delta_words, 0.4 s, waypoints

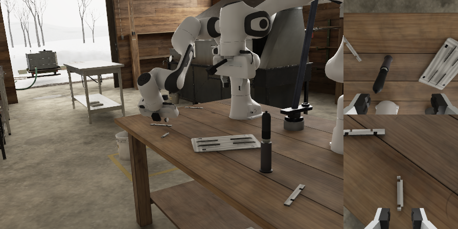R -74 427 1630, 23 83 51, 90 1 -43, 28. L 210 198 1170, 0 100 0, -45 0 89, 80. Camera 523, -2 24 97, 100 6 0

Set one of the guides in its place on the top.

R left 2 down 80 tipaway 1 ccw 1 tipright 1 L right 0 tipaway 0
